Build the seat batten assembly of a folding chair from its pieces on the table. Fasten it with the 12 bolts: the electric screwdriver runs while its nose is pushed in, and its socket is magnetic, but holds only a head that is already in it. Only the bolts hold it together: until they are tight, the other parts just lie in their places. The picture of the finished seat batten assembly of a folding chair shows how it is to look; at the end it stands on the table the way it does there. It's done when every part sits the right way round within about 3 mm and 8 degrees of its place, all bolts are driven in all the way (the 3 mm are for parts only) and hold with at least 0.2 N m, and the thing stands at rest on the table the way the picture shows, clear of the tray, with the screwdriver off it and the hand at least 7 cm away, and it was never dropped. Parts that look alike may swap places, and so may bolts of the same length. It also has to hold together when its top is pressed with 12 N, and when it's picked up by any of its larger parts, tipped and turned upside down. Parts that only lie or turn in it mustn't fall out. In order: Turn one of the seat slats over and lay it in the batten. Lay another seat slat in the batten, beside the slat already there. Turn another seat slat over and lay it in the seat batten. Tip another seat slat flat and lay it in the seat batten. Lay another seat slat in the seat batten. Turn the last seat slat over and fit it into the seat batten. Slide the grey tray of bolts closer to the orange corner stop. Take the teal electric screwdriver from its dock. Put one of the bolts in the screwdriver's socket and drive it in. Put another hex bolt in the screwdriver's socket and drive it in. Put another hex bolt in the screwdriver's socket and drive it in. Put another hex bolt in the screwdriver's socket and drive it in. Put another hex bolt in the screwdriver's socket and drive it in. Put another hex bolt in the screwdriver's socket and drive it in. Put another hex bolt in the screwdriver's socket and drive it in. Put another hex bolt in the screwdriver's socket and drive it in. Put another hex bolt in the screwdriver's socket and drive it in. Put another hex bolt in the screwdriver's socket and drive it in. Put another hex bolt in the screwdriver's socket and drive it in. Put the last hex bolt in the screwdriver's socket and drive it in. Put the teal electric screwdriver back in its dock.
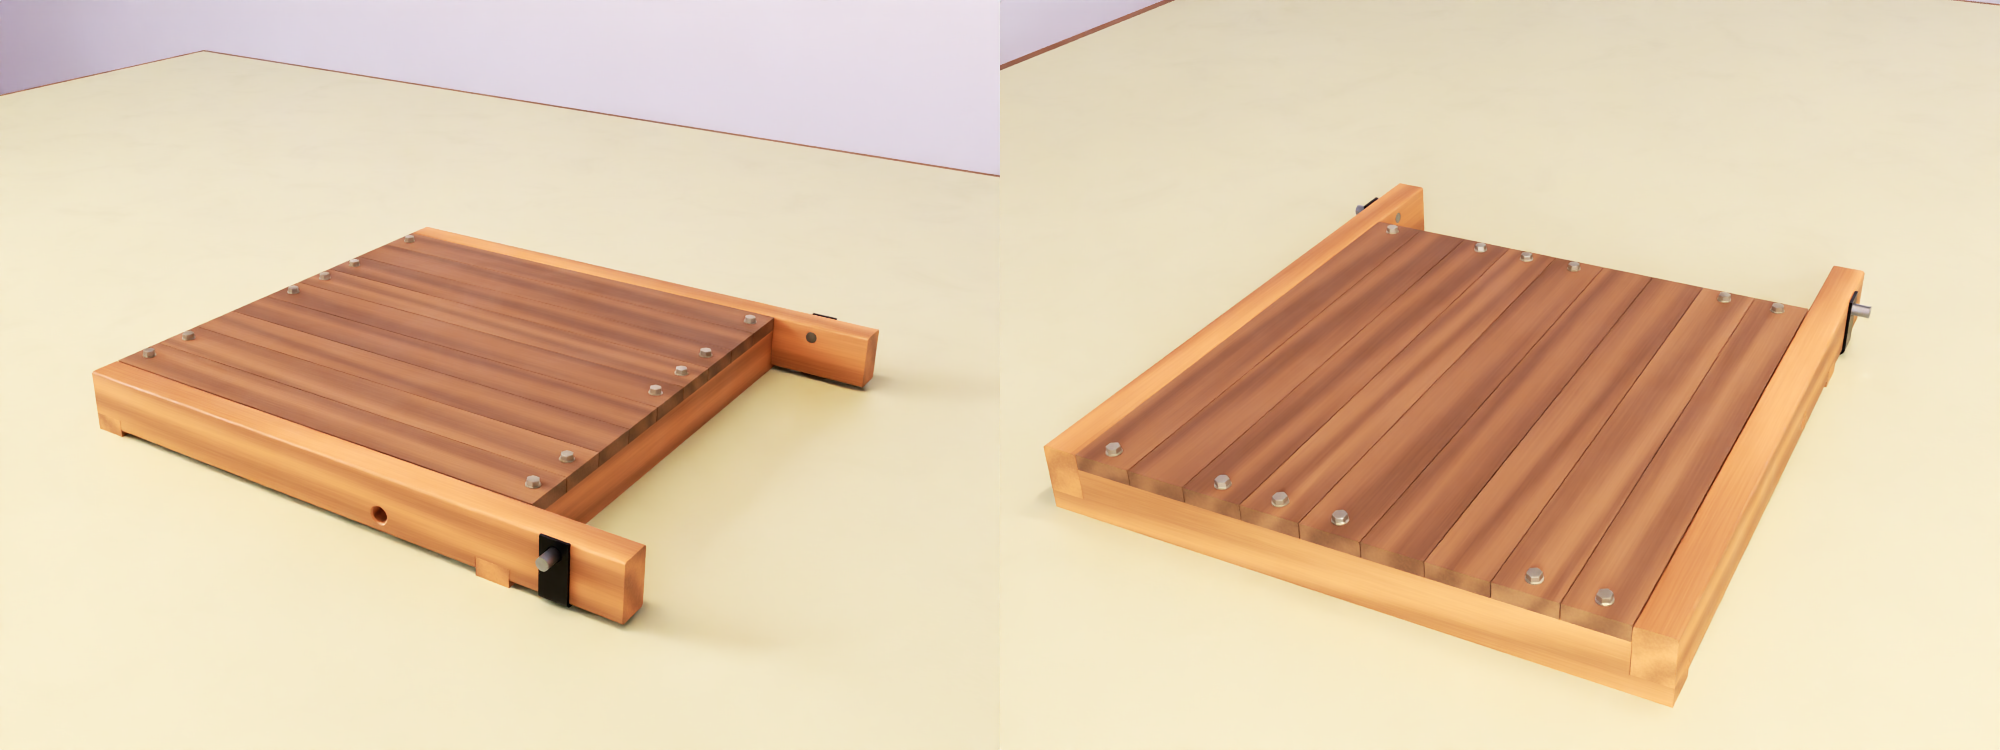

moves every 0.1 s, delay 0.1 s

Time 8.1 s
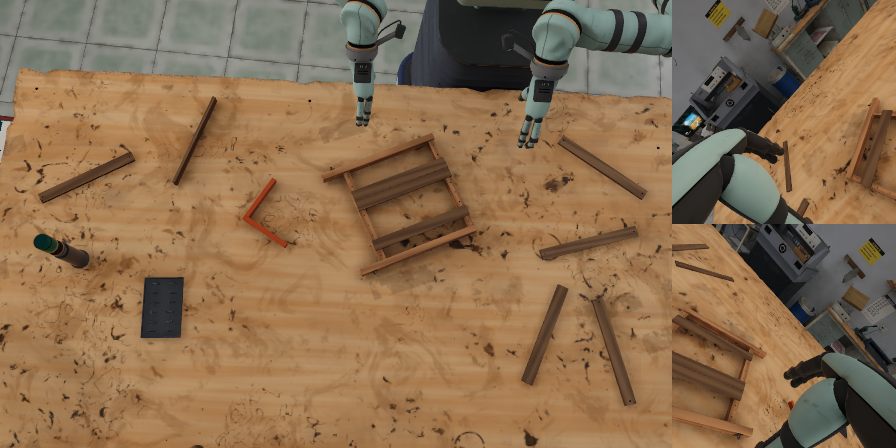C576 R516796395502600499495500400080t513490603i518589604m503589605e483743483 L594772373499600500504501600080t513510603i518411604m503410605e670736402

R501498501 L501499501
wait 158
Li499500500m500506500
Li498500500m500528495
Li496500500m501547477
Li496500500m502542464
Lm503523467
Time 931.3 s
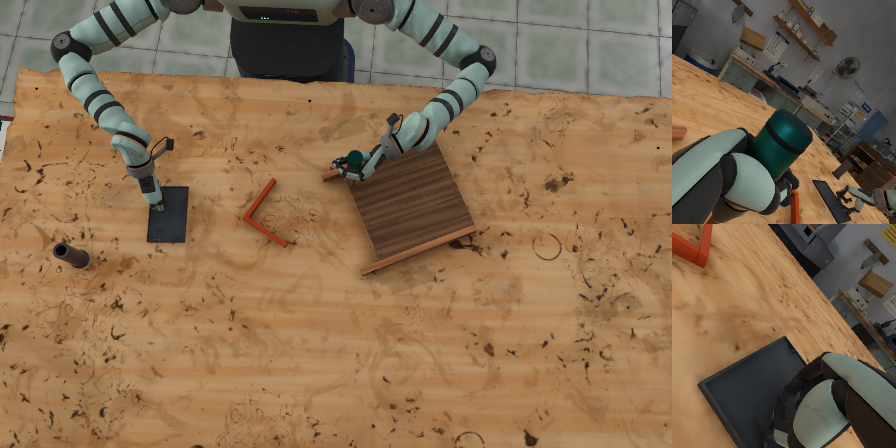C576 R391865358502600500524500403000t515533590i516544591m505536558e342822440 L503824369402514515514489598000t510457599i516460603m504469596e591837442

R502498499499481500500 L501503501
R503498500499481500500
R503499500500481500500
R502499499500481500500 L500503500
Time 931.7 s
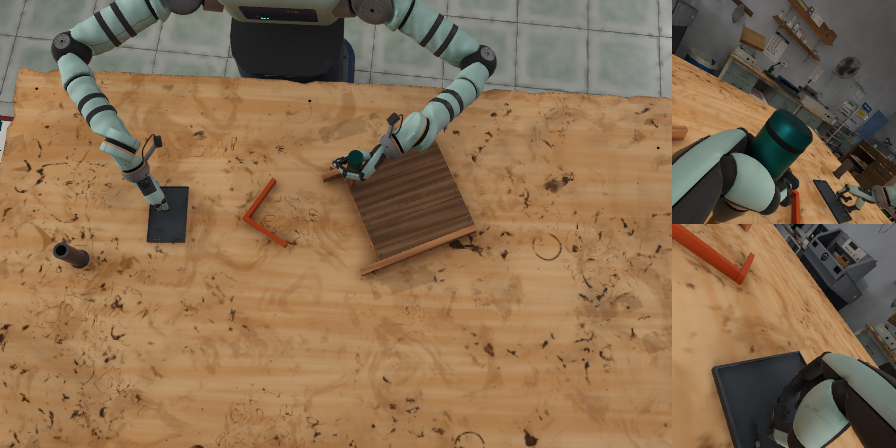C576 R392865357502600500551499414000t515533590i516544591m505536558e343823440 L503824370402514515514489598000t510457599i516460603m504469596e591837442

R502498499500481500500
R502498500500482500500 L500503501
R503498499500482500500
R502498499500481500500 L501503501
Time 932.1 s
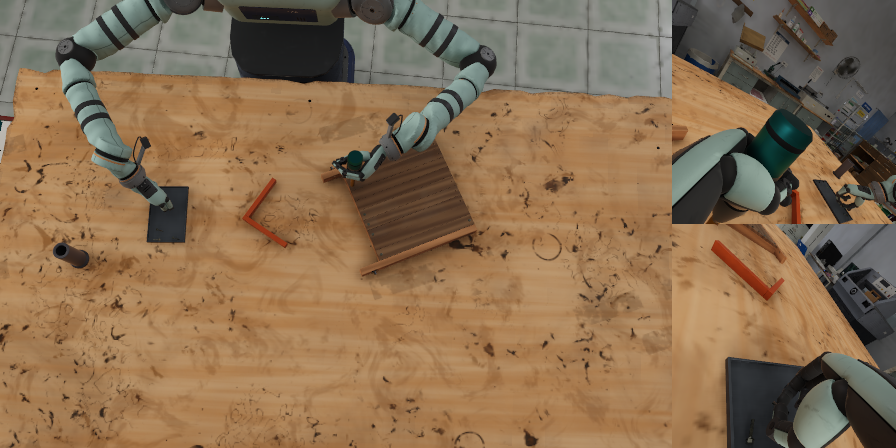C576 R393865356502600501574499432000t515533590i516544591m505536558e345826437 L503824370402514515514489598000t510457599i516460603m504469596e591837442

R502498500500481500500
R503498500500481501500 L500504501
R503498499500481501500
R503499499500482500500
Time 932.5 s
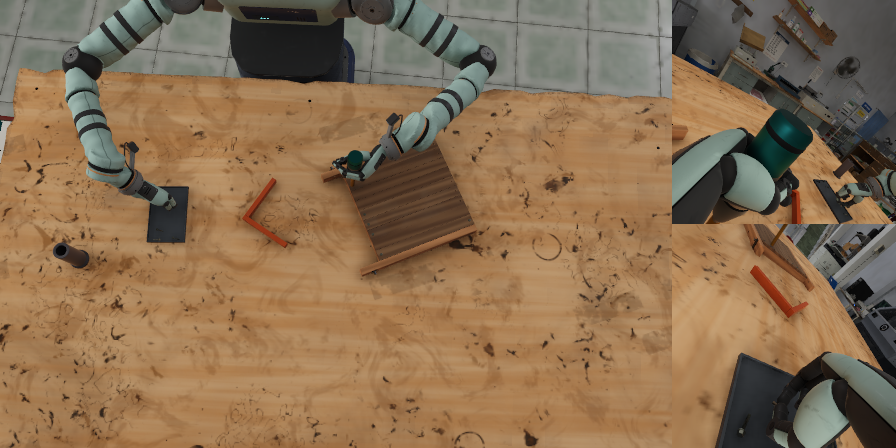C576 R394865356502600501590499457000t515533590i516544591m505536558e349828432 L503825370402514515514489598000t510457599i516460603m504469596e591837442

R502499499500482500500
R502499499500481501500
R503499499500482501500 L501504500
R502501499500486500500
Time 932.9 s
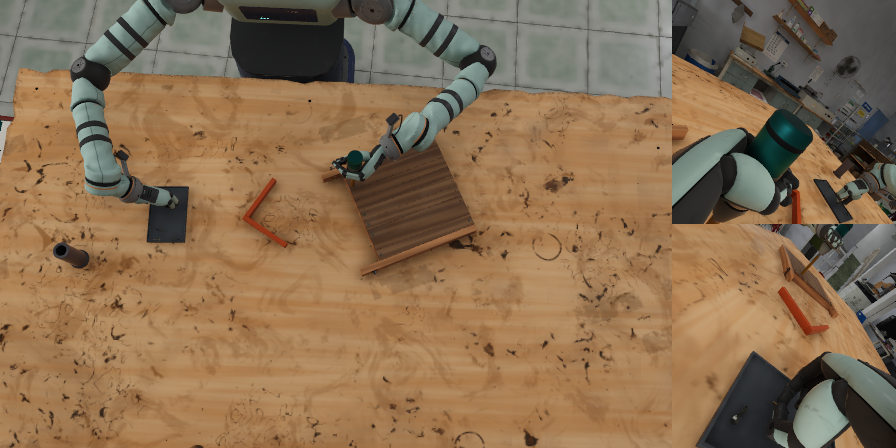C576 R395865355501600501599499484000t515533590i516544591m505536558e354829426 L503825370402514515514489598000t510457599i516460603m504469596e591837442

R501504500500492500500
R501505500500496501500 L500504501
R500504500
R501502501i500499500 L500504500
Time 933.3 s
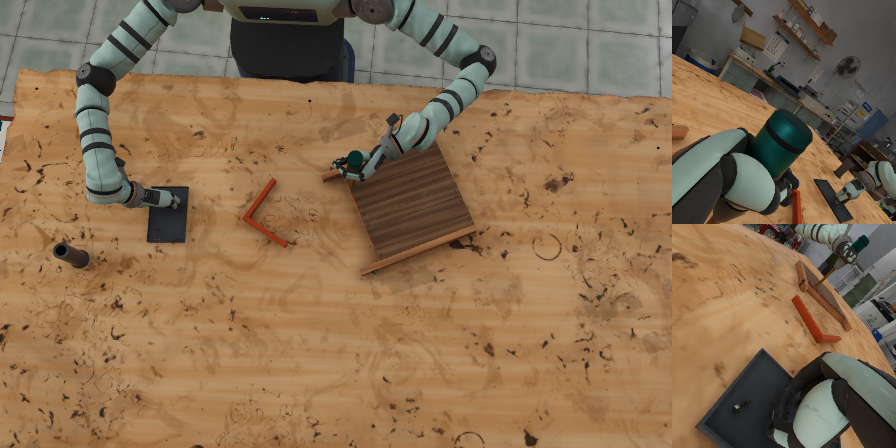C576 R395867355501600501600499493000t515533590i516544591m505536558e356830425 L503825370402514515514489598000t510457599i516460603m504469596e591837442

R501500501t500499500i500501500
hold
Rt500498500i500502500
Rt500493500i499508500m500500502
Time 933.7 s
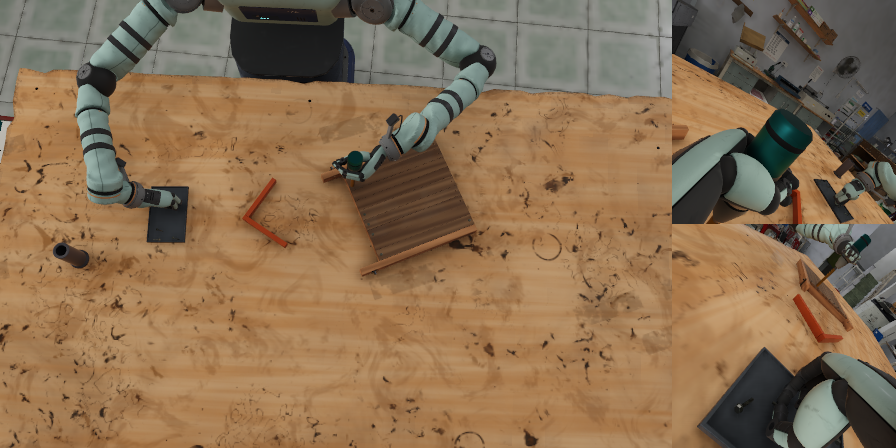C576 R395868355501600501600499492000t515532590i516545591m505536558e356830425 L503825369402514515514489598000t510457599i516460603m504469596e591837442

Rt500495500 L500504501
Rm500500502
Rm500500502
R501497500m500500502
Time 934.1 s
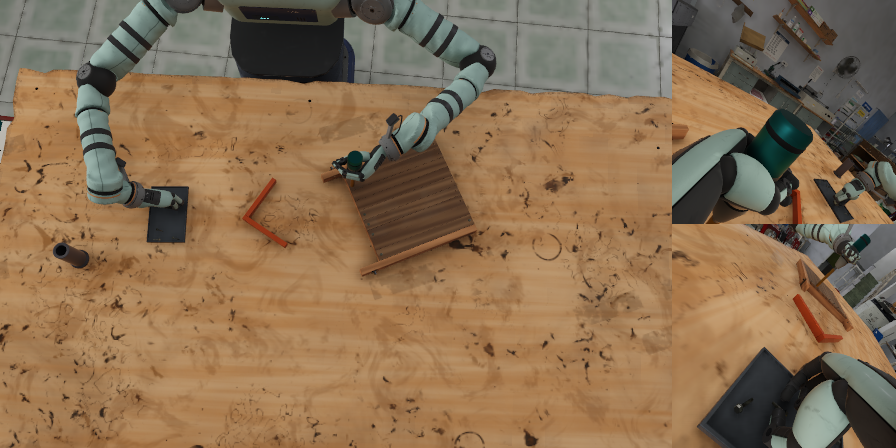C576 R395868355501600501600499492004t515527590i515552591m505536560e356830425 L503825370402514515514489598000t510457599i516460603m504469596e591837442

R501495500 L501504500
R500491500500502500500m500501501
R500488501500504500500t500499500i500501500
R500488501500507500500
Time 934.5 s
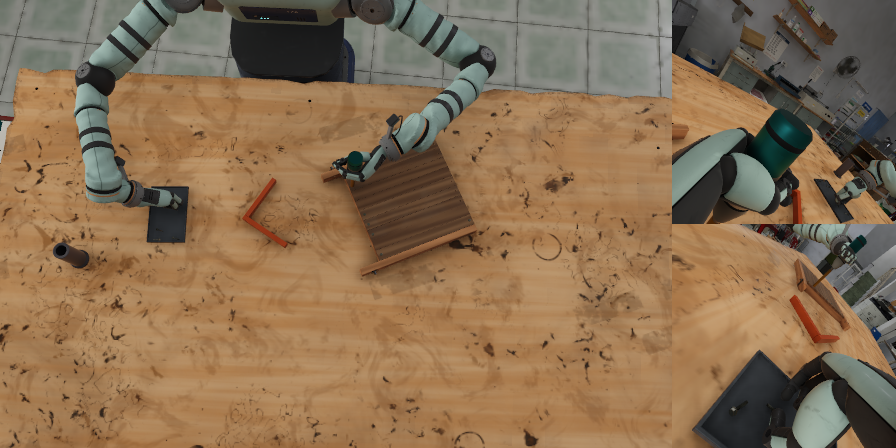C576 R395864355501600501599499489005t514527590i515553591m505537562e355829425 L503825369402514515514489598000t510457599i516460603m504469596e591837442

R500488501500511500500
R500490501500514500500
R500493501500516499500
R500494501500518499500 L501504501
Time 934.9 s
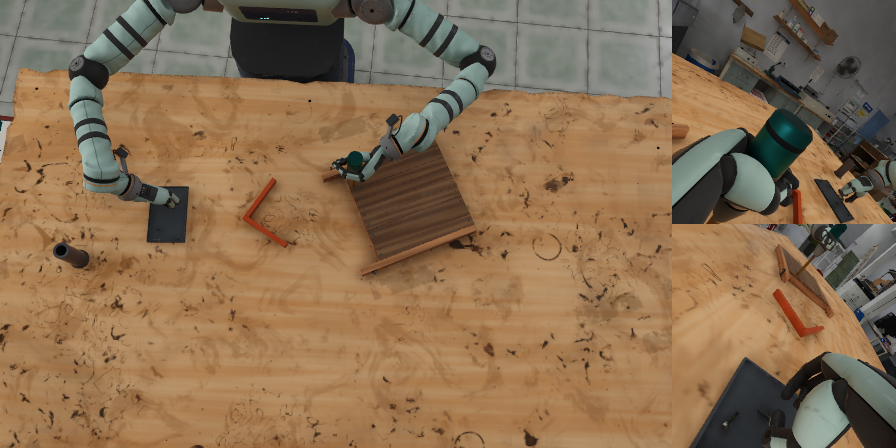C576 R394861355502600501595499469006t514526590i515553591m505537562e351827429 L503825369402514515514489598000t510457599i516460603m504469596e591837442

R500495501500518500500
R500494500500518500500e492492508
R501495500500518500500
R501495501500518500500
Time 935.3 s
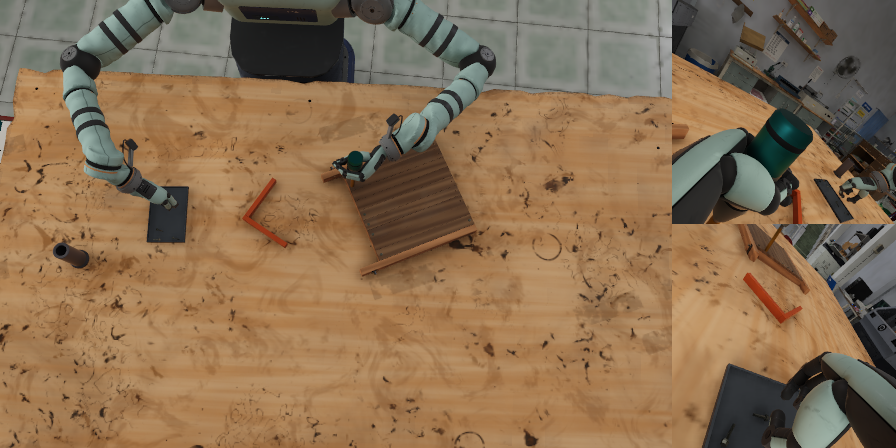C576 R394859355502600501583499444006t514526590i515553591m505537562e347823433 L503825370402514515514489598000t510457599i516460603m504469596e591838442

R500494501500518500500
R500494501500518500500
R500494501500518500500
R500494501500518500500
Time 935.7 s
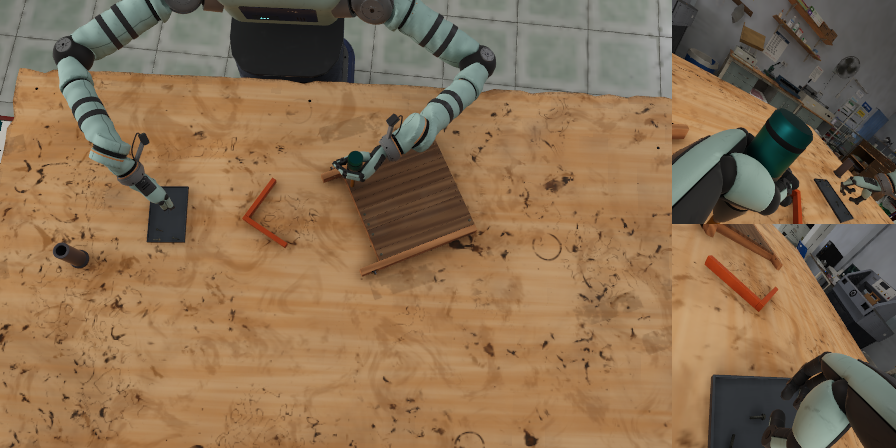C576 R394857356502600501564499423006t514526590i515553591m505537562e344820437 L503825370402514515514489598000t510457599i516460603m504469596e591838442

R500494501500518500500
R500494502500518500500
R500496502500518499500
R500498502500518499500
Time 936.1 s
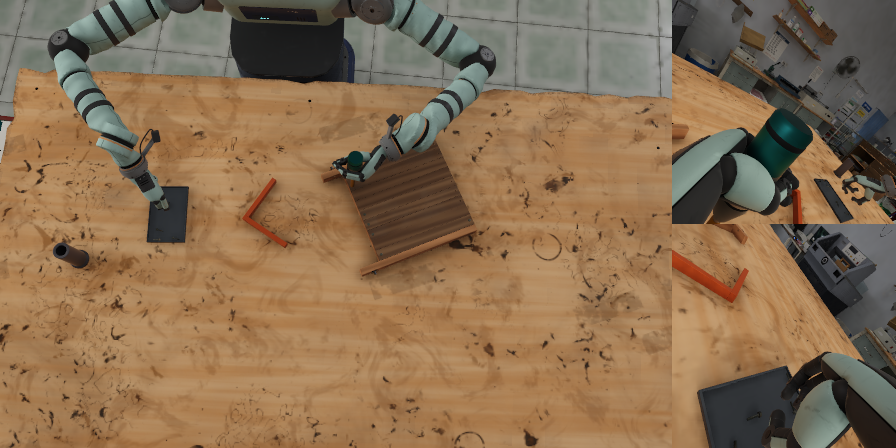C576 R393855357503600500540499408006t514526590i515553591m505537562e343816439 L503825370402514515514489598000t510457599i516460603m504469596e591838442

R500498502500518499500
R499499502499518498500
R498499502499518497500
R499500502499518497500
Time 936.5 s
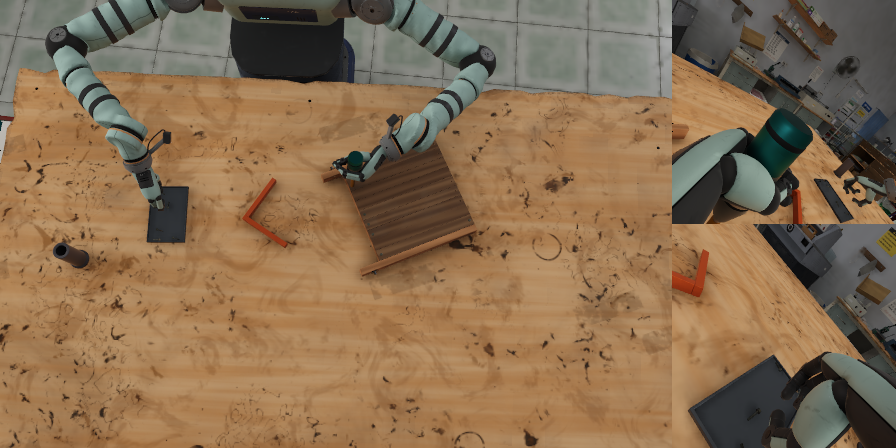C576 R393855358506600498513498401006t514526590i515553591m505537562e342815439 L503825370402514515514489598000t510457599i516460603m504469596e591838442

R500501502499518497500
R500502502499518497500
R500501501499518497500
R500501501500518497500
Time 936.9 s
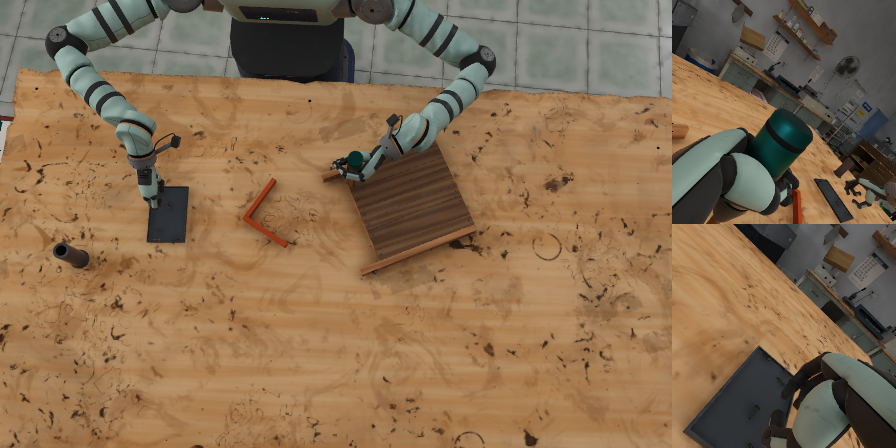C576 R392856358510599495484496401006t514526590i515553591m505537562e343815439 L503825370402514515514489598000t510457599i516460603m504469596e591838442

R501502501500518497500
R500502501499518497500
R500502501499518497500
R500502501499518497500
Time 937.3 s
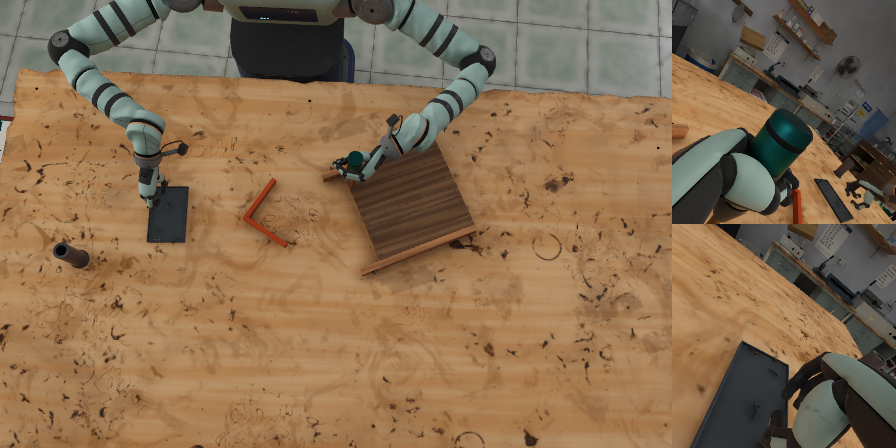C576 R393857359513599491458497410006t514526590i515553591m505537562e344816436 L503825370402514515514489598000t510457599i516460603m504469596e591838442

R500501501499518497500
R501501501499517497500
R500501501499517497500
R500501501499516497500
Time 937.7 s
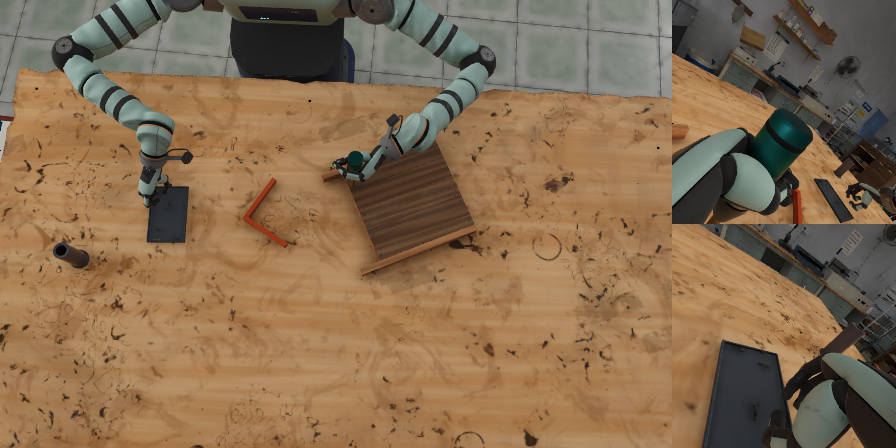C576 R392858359514598485435498424006t514526590i515553591m505537562e347817433 L503825370402514515514489598000t510457599i516460603m504469596e591838442

R500501501500514498500
R500501501500510499500
R501500501500506499500
hold
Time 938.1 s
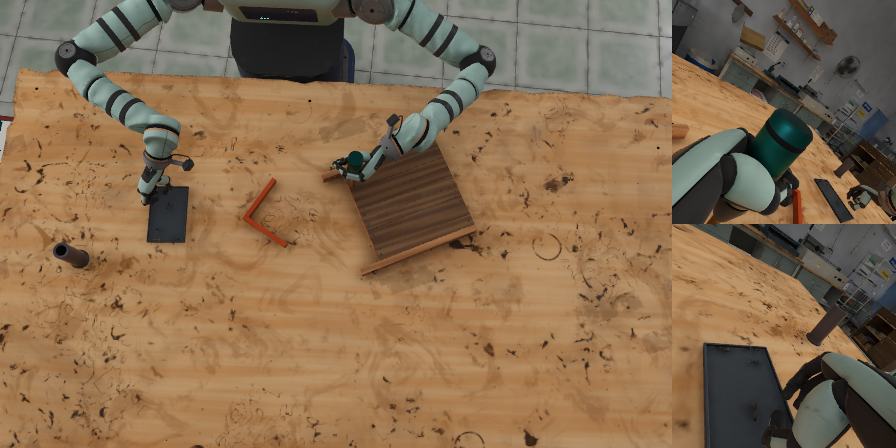C576 R393859359515597483423500436006t514526590i515553591m505537562e348817430 L503825370402514515514489598000t510457599i516460603m504469596e591838442

hold
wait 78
Lt497488494i501507497m501498502
L500503500t499496498i501503499m500499501
L500501500t500501500i500499500m499500500
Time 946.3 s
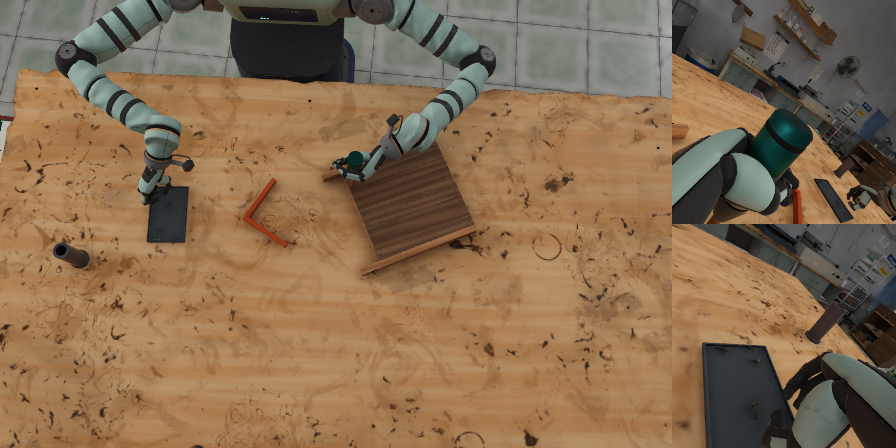C576 R393859360515597483423500436006t514526590i515553591m505537562e348817430 L503825370402514515514489598000t510456599i517460603m504469597e591838442

R500499500 L500498500t499503501i498499500m500499500
L500496501t499502500i498499500m500497500
Lt499503500i499499499m501496501
Lt499505501i499498500m501494502
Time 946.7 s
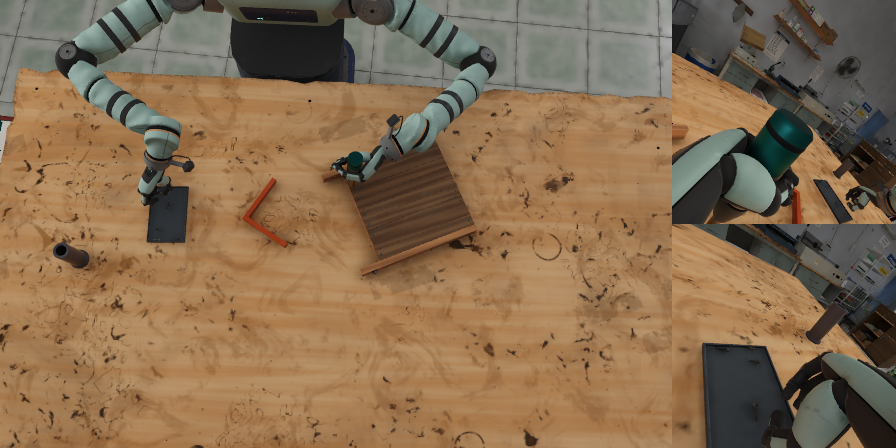C576 R393859359515597483423500436006t514526590i515553591m505537562e348817430 L503824369402514515514489598000t511458599i516457603m503469595e591837442

L501500501499500498500t498505502i499499500
L501501500497500495500t498506502
L501502500494500490500t497507502m501495503
L500502500493500487500t497508502
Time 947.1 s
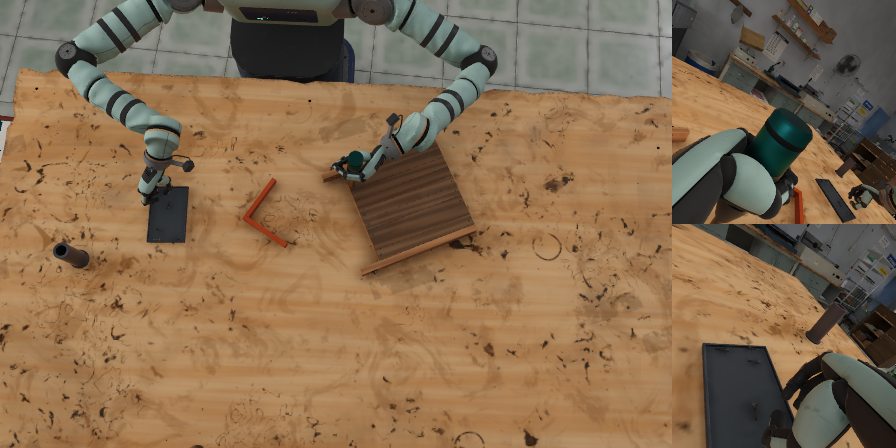C576 R393859359515597483423500436006t514526590i515553591m505537562e348817431 L503825369403520515513491599000t511459598i516455603m504468594e592834442

L500501500494500489500t497508503
L500500500496500492500t496509503
L500499501498500496500
L500498501499500499500t495509503
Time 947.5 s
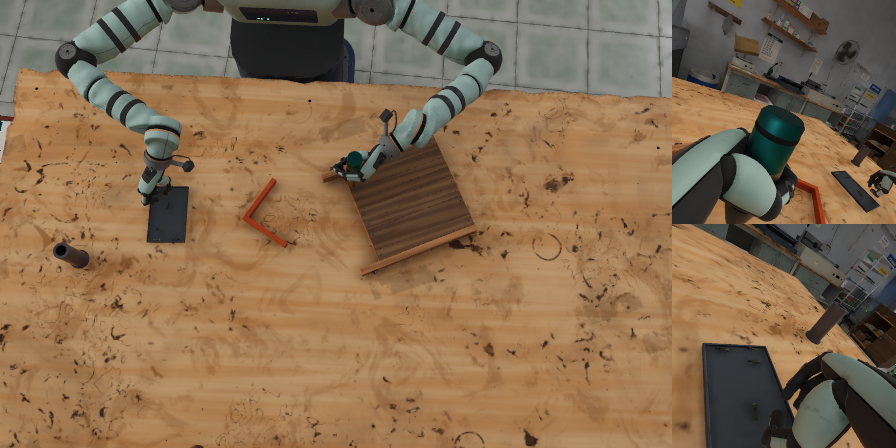C576 R393859359515597483423500436006t514526590i515553591m505537562e348817431 L503826369407535513513497599000t512460598i516454604m504469594e593829441

Lt495510504
Lt499518507i502497501m502487512
Lt500515507i504494502m502489512
L500499502t499511505i504496501m501486509
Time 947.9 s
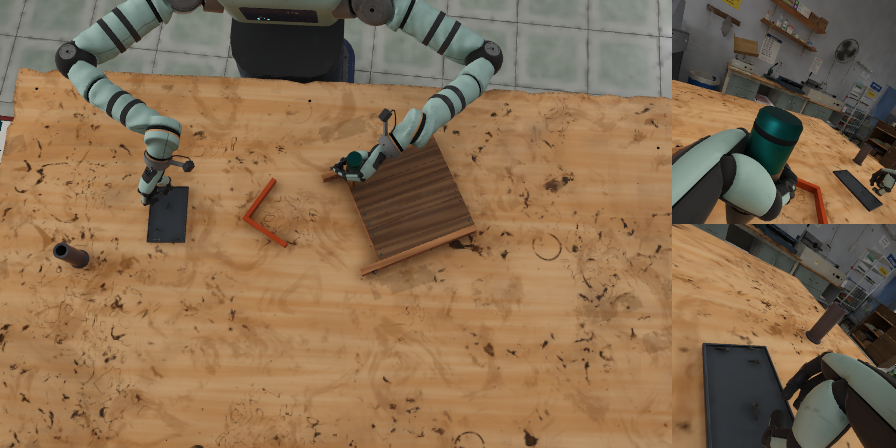C576 R393859359515597483423500436006t514526590i515553591m505537562e348817431 L503826369407535513513497599000t514465601i517452604m504465599e593829441

Lt501491497i501504498m500498500
L500499500t503475490i499513496m499509495
L499499496504500499500t504470485i498516494m499513493
L498500491509500499500t502479489
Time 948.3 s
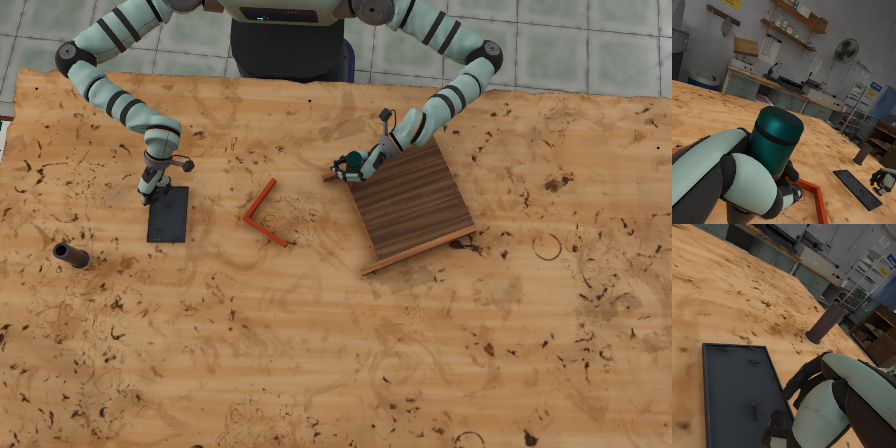C576 R393859359515597483423500436006t514526590i515553591m505537562e348817431 L503826368407535513513497599000t514462601i519456604m505460603e592828440

L497500486513500498500i497512494m499508495
L497502482517500497500t501485492
L497504481518500497500i495512494
L498505481518499497500
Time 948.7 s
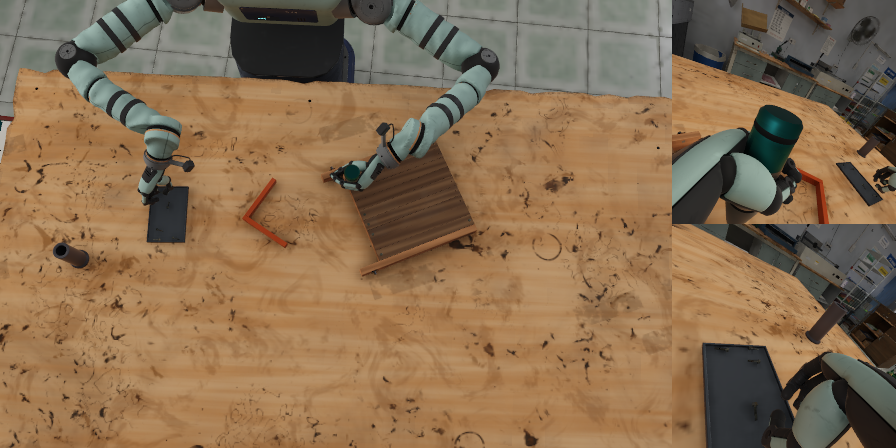C576 R393859359514597483423500436006t514526590i515553591m505537562e348817430 L502827361409534521513474596000t514459600i520456603m504467599e587826430

L498506480518499497500i498513494m500503499
L497507481517499498500i501517492
L498507483516499498500t503485493
L499505487514500498500
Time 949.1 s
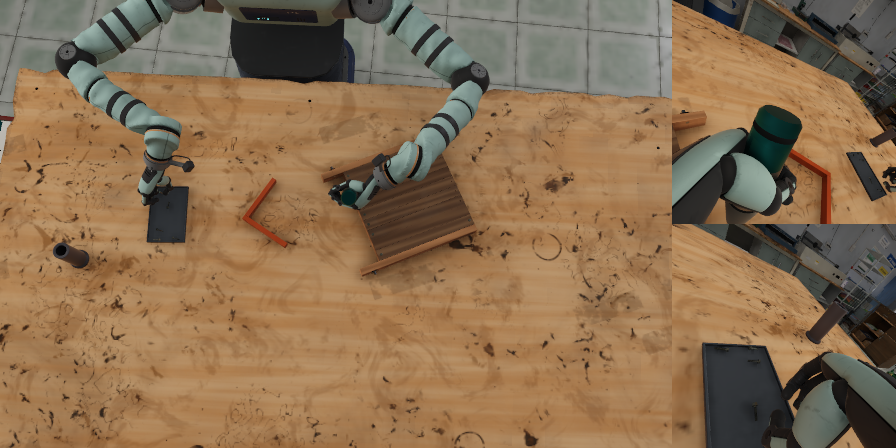C576 R393860359515597483423500436006t514526590i515553591m505537562e348817431 L501830352410531530511448585000t513459600i517455604m504468599e580823420

L499499492508500498500i498515493
L498490497502499499500i497513493
L499479500t502485492m500503498
L500470501
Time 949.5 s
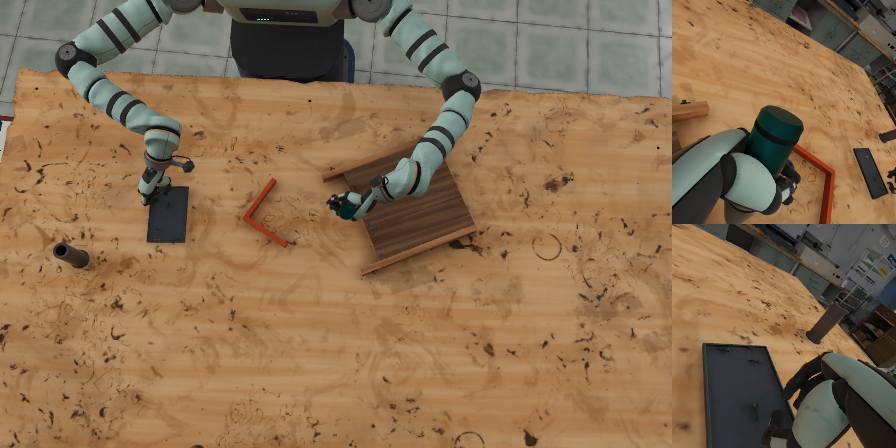C576 R393859359515597483423500436006t514526590i515553591m505537562e348816431 L500829349410529533510439579000t513459600i521458603m504468599e576821417

L500469501t502485493i495510496
L500473501t502486493i495508496
L501483500i495510495m499504497
Lt502487494i496512494
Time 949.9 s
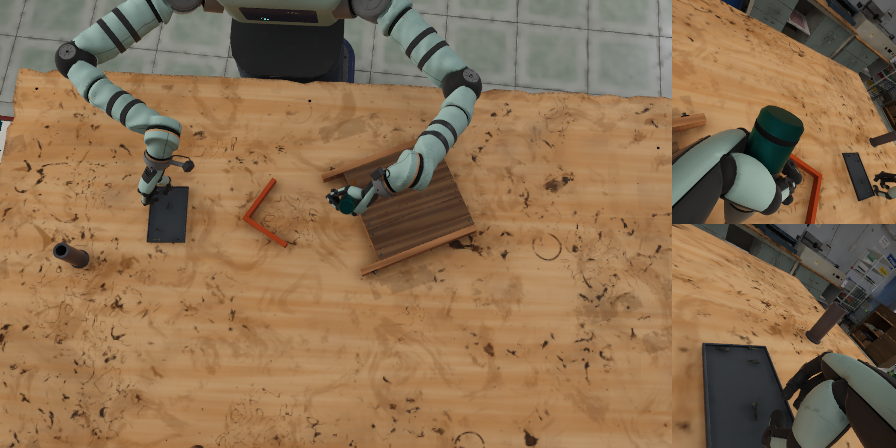C576 R393859359515597483423500436006t514526590i515553591m505537562e348816431 L500818349410529533509439579000t513458600i520457603m504468599e575815415

L500497502i498513493
Lm500503499
Li496511495
Lt504486493i499512494
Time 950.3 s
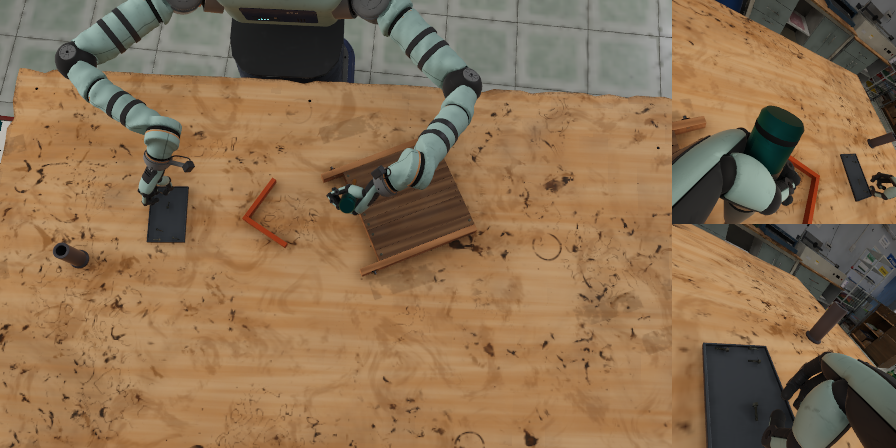C576 R393859359515597483423500436006t514526590i515553591m505537562e348816431 L500817349410529533509439579000t512459600i517457603m504469598e575815415

Li499513493
Lm500503498
L500498501500500499500t504487494
L498498501501499499500
L497499500502497500500
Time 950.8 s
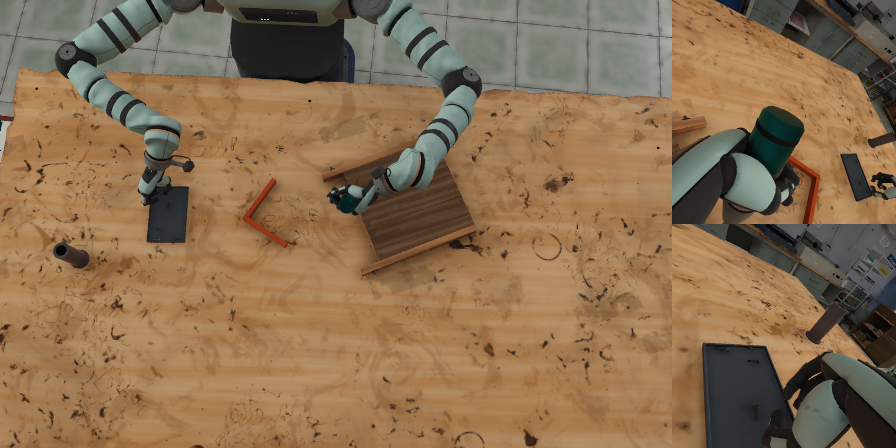C576 R393859359515597483423500436006t514526590i515553591m505537562e348816431 L500817348410529533509439579000t512459600i518458603m504469598e575815415

L495501499503493500500
L492502497505490500500
L489502496507487500500
L487503496508485500500
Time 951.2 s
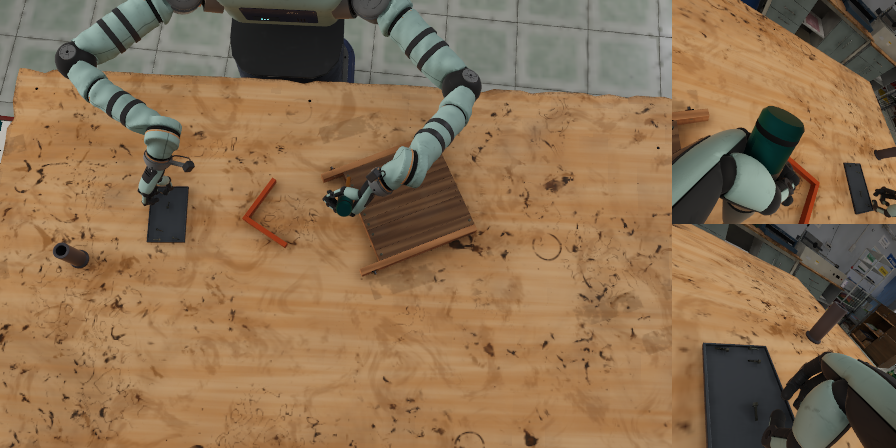C576 R393859359515597483423500436006t514526590i515553591m505537562e348816431 L496819346406526521498433574000t512459600i518458603m504469598e575816415

L487503496508484500500
L487502496508484500500
L486503496509484501500
L486503496509484501500
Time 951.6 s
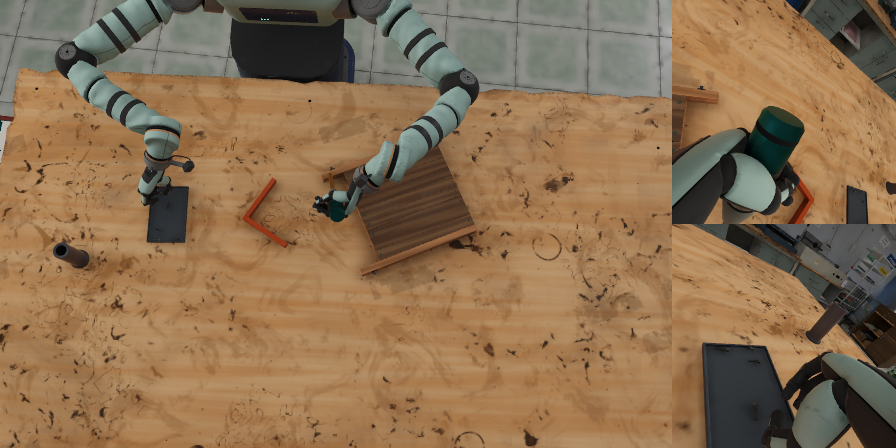C576 R393859359515597483423500436006t514526590i515553591m505537562e348816431 L489821343403523499481422560000t512458600i518458603m504469598e573815413

L486503495508484500500m499503498
L486503495509484500500t504488495
L487503496509483500500
L487502497509483500500
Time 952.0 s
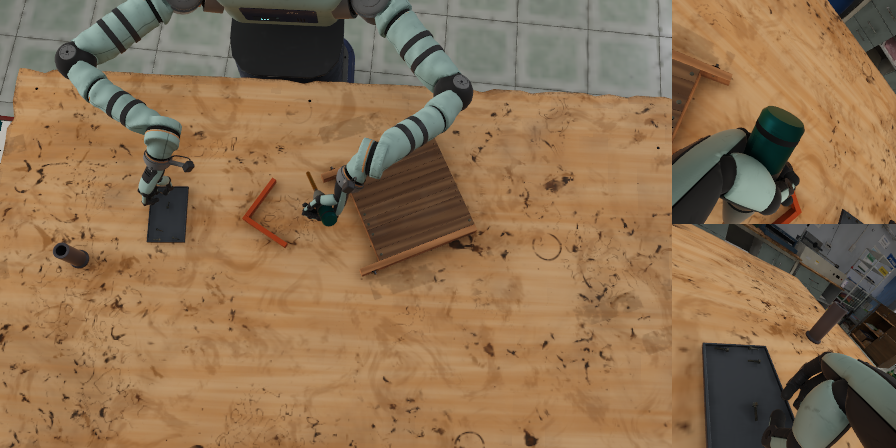C576 R393860359515597483423500436006t514526590i515553591m505537562e348817431 L484823340405524480470416545000t512459600i518458603m504469598e569814410

L487502496509484500500
L487502495509484500500
L486503495509484500500m500504497
L486503495508484500500i498513493
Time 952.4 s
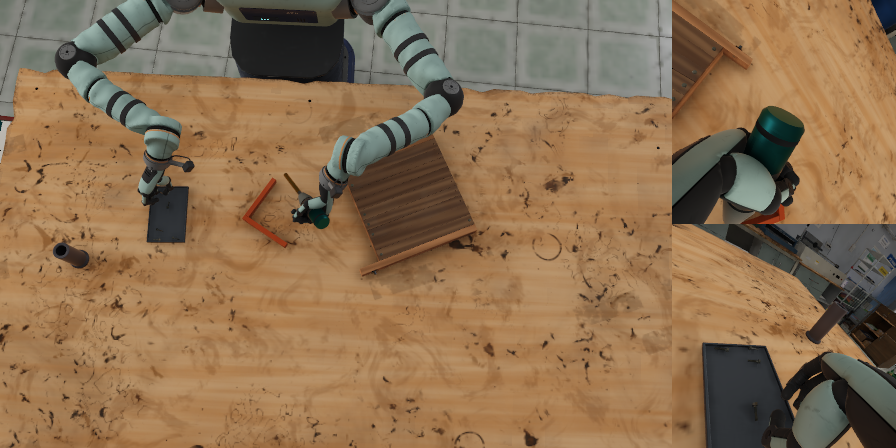C576 R393860359515597483423500436006t514526590i515553591m505537562e348816431 L478825336412527461462411524000t512459600i518458603m504469598e562812405

L486503495508484501500
L486502495509484501500i498512494
L486502495509484500500i496510495
L485502495509484500500i497511495
